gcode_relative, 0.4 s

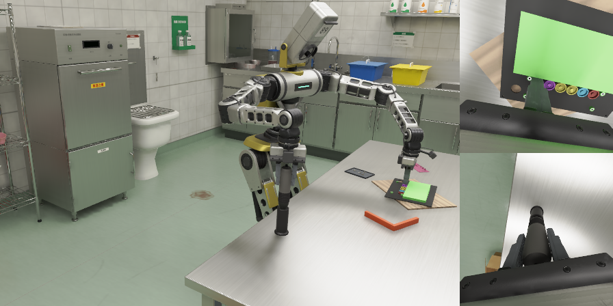R 468 -498 945, 0 -2 -100, 72 69 -2, 38. L 538 214 789, -1 1 -100, 32 -95 -1, 0. Base. Camera 1276 -1446 1443, -72 63 -31, 65 76 2

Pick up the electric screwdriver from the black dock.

T1 G91 G1 X0.0 Y0.0 Z0.0 A0.0 B0.0 C0.0 S27.6
T2 G91 G1 X0.3 Y0.0 Z3.0
